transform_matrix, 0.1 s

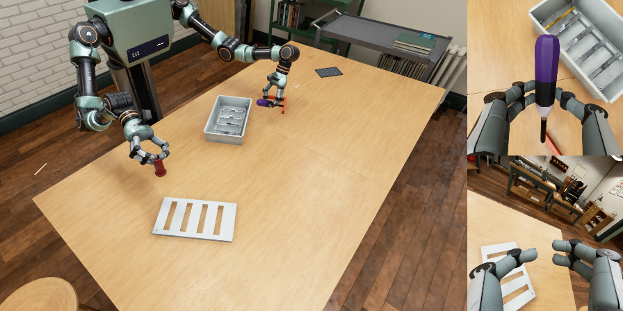R 701 -400 305, 92 -14 -36, 6 -87 49, 20, tips 0 -19 129, 12 18 131, -12 18 131. L 637 259 124, -6 -44 -90, -98 19 -3, 24, tips 0 21 145, 12 -20 146, -12 -20 146. Base. Camera 1217 -653 877, -46 52 -72, 75 66 -1
right matrix: 0.382 0.057 0.923 0.701 0.470 -0.871 -0.140 -0.400 0.796 0.487 -0.359 0.305; gripper: 0.020; thumb: 0.000 -0.019 0.129; index: 0.012 0.018 0.131; middle: -0.012 0.018 0.131
left matrix: -0.187 -0.980 -0.060 0.637 -0.876 0.194 -0.441 0.259 0.444 -0.030 -0.896 0.124; gripper: 0.024; thumb: 0.000 0.021 0.145; index: 0.012 -0.020 0.146; middle: -0.012 -0.020 0.146
base: 0.000 0.000 0.000

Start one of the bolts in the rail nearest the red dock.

right matrix: 0.381 0.057 0.923 0.701 0.469 -0.872 -0.140 -0.400 0.797 0.486 -0.359 0.305; thumb: 0.000 -0.018 0.129; index: 0.012 0.017 0.131; middle: -0.012 0.017 0.131
left matrix: -0.183 -0.982 -0.050 0.636 -0.849 0.183 -0.496 0.253 0.496 -0.049 -0.867 0.131; gripper: 0.009; thumb: 0.000 -0.002 0.136; index: 0.012 -0.001 0.138; middle: -0.012 -0.002 0.140
